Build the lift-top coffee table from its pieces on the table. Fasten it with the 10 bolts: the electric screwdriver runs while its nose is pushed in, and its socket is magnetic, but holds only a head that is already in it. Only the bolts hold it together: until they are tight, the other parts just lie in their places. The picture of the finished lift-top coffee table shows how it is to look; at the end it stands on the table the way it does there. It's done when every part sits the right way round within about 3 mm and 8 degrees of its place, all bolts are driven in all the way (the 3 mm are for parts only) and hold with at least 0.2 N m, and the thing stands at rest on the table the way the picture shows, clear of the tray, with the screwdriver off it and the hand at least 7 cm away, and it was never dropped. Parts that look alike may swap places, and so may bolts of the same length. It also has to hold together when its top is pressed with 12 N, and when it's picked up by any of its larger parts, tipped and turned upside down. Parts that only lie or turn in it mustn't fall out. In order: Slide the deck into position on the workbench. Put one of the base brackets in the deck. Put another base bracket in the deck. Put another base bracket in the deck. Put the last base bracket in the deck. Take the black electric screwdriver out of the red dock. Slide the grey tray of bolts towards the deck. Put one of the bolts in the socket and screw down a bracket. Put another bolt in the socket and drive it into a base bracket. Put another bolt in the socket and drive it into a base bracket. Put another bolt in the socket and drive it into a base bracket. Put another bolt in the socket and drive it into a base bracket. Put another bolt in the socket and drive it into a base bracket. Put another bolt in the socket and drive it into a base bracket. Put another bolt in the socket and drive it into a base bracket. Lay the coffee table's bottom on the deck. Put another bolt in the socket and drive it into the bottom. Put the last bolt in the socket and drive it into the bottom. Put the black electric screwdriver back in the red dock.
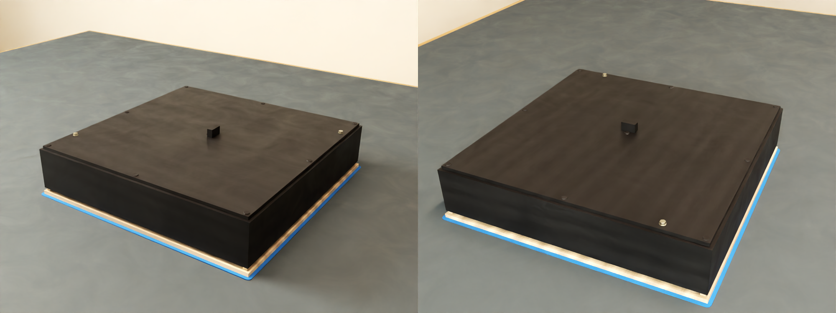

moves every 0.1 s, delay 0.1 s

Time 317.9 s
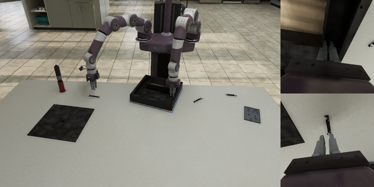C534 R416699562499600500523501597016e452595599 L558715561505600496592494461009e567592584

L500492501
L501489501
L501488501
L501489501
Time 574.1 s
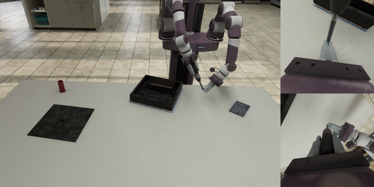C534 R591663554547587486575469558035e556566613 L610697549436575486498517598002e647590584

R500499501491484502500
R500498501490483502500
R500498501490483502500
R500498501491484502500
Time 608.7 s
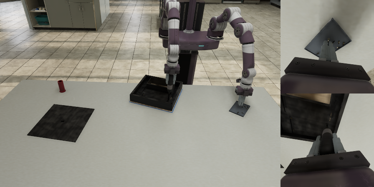C534 R549679547499600500600501498035e550572595 L671713532499599488599500488002e662598577

L499487501
hold
L500498501
hold
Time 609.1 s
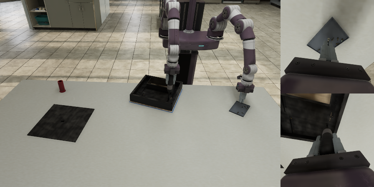C534 R549679547499600500600501498035e550572595 L671708533499599489599500488002e662594578

hold
hold
R500503501
hold
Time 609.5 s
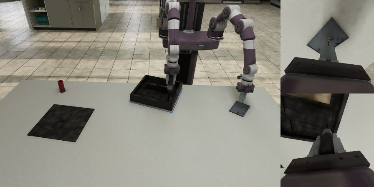C534 R549679547499600500600501498035e550572595 L671708533499599489599500488002e662594578

hold
hold
hold
R499503502
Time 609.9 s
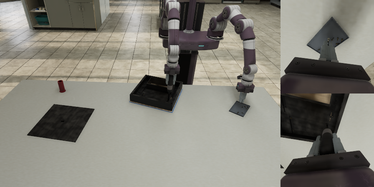C534 R549679547499600500600501498035e550572595 L671708533499599489599500488002e662594578

hold
hold
R500503501
hold
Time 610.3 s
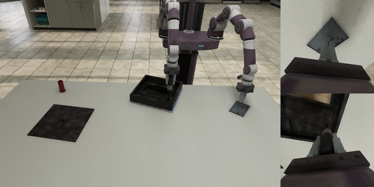C534 R549680547499600500600501498035e550572595 L671708533499599489599500488002e662594578

hold
hold
hold
hold
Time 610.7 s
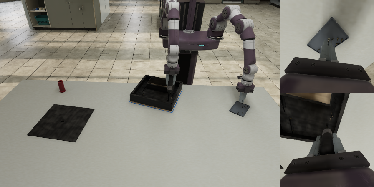C534 R549680547499600500600501498035e550572595 L671708533499599489599500488002e662594578

hold
hold
hold
hold
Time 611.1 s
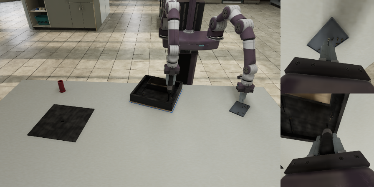C534 R549680547499600500600501498035e550572595 L671708533499599489599500488002e662594578

hold
hold
hold
hold
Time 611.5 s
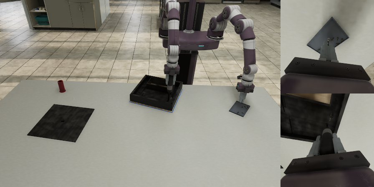C534 R549680547499600500600501498035e550572595 L671708533499599489599500488002e662594578

R500501501
R500499502
R500495502
R500491502
R500483501
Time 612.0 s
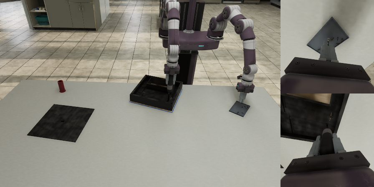C534 R549679547499600500600501498035e550572595 L671708532499599489599500488002e662594578

R500475501
R499468501
R499461501
R500462500
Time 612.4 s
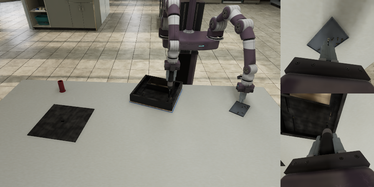C534 R549671547500600500600500498035e550566598 L671708533499599489599500488002e662593578

R500471501
R500482501
hold
hold
